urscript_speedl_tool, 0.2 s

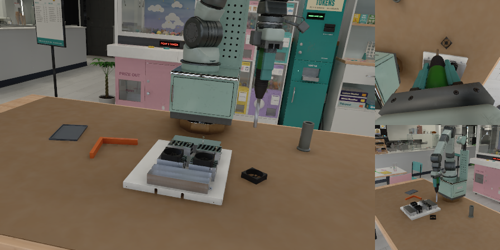R 220 132 847, 0 100 0, 12 0 -99, 37. Camera 428, 2 33 94, 100 -7 0

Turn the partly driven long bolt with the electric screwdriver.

speedl(in_tool([-0.219, 0.031, 0.033, 0.02, 0.00, 1.32]), a=5)
rq_move(254)
